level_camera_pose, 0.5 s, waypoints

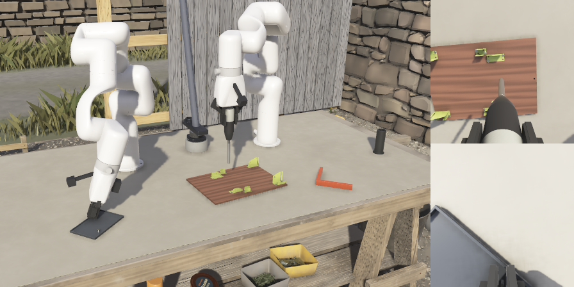R -382 732 1299, -33 94 -9, -26 0 97, 7. L 51 485 1509, 0 100 -1, -91 0 -42, 34. Camera 765, 0 36 93, 100 -1 0
R405683575467594491474500597007 L513621627500600499409500458034

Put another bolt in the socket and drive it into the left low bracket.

R406683573467594491474500597007 L513621627500600500409500458020
